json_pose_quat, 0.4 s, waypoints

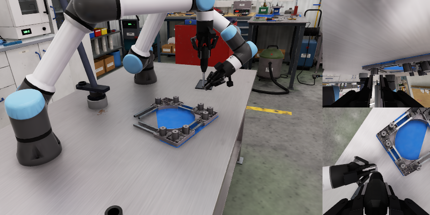R 495 228 1010, 1 1 -100, -79 -62 -1, 34. L 515 244 844, -62 -53 -58, 65 -76 1, 15. Camera 791 -895 1283, -39 81 -43, 91 41 -4
{"right": {"position": [0.495, 0.228, 1.010], "rotation": [0.006, -0.899, 0.438, -0.004], "gripper": 0.034}, "left": {"position": [0.515, 0.244, 0.844], "rotation": [0.160, 0.835, 0.305, -0.429], "gripper": 0.015}}

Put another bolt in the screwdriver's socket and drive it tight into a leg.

{"right": {"position": [0.496, 0.226, 1.022], "rotation": [0.006, -0.898, 0.440, -0.004], "gripper": 0.025}, "left": {"position": [0.521, 0.252, 0.851], "rotation": [0.160, 0.836, 0.303, -0.428]}}
